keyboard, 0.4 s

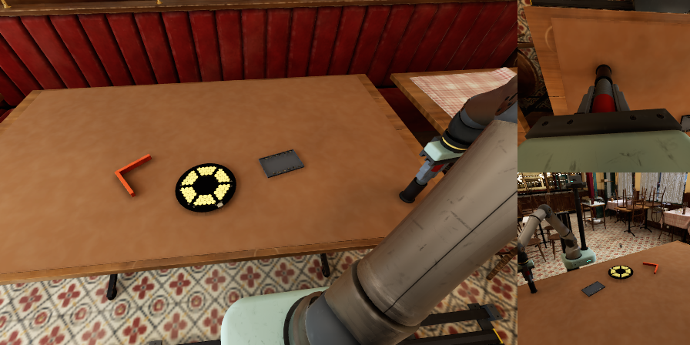R 498 530 434, 0 100 0, -98 0 -22, 30. Base. Camera 652, 0 77 64, 100 0 0

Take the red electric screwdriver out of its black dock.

> r8 x30
